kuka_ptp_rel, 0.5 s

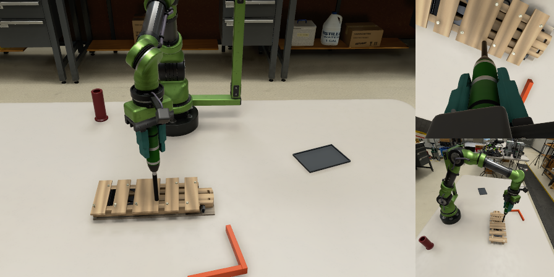R joints -2 23 -7 83 -23 88 114, 452 -21 213, 0 -1 -100, -59 81 -1, 31. Camera 1177 86 723, -83 2 -56, 3 100 0

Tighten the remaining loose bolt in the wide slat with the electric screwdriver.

PTP_REL {A1 2.80, A2 0.52, A3 -1.34, A4 -0.83, A5 0.48, A6 0.49, A7 -2.86}
GRIP(0.2)
